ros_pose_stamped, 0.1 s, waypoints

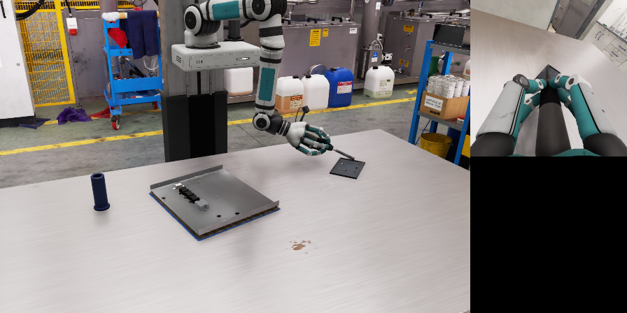R 505 325 63, 51 79 -35, 64 -62 -45, 21, tips 0 -20 146, 18 -9 146, 14 13 145, -6 17 144, -17 -1 145. Base. Camera 1704 -528 650, -85 35 -40, 38 93 0
pose: {position: {x: 0.5054, y: 0.3252, z: 0.0633}, orientation: {x: -0.797, y: -0.198, z: -0.417, w: 0.389}}
gripper: {position: 0.0214}
thumb: {thumb_x: 0.0000, thumb_y: -0.0196, thumb_z: 0.1459}
index: {index_x: 0.0179, index_y: -0.0093, index_z: 0.1455}
middle: {middle_x: 0.0140, middle_y: 0.0125, middle_z: 0.1450}
ring: {ring_x: -0.0063, ring_y: 0.0166, ring_z: 0.1444}
little: {little_x: -0.0175, little_y: -0.0008, little_z: 0.1445}
base: {forward: 0.0000, left: 0.0000, turn_left: 0.000}

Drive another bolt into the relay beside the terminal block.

pose: {position: {x: 0.5142, y: 0.3402, z: 0.0549}, orientation: {x: -0.813, y: -0.127, z: -0.383, w: 0.419}}
gripper: {position: 0.0225}
thumb: {thumb_x: 0.0010, thumb_y: 0.0123, thumb_z: 0.1220}
index: {index_x: -0.0212, index_y: 0.0085, index_z: 0.1095}
middle: {middle_x: -0.0139, middle_y: -0.0176, middle_z: 0.1110}
ring: {ring_x: 0.0128, ring_y: -0.0203, ring_z: 0.1064}
little: {little_x: 0.0245, little_y: 0.0033, little_z: 0.1066}
base: {forward: -0.0001, left: -0.0006, turn_left: 0.000}
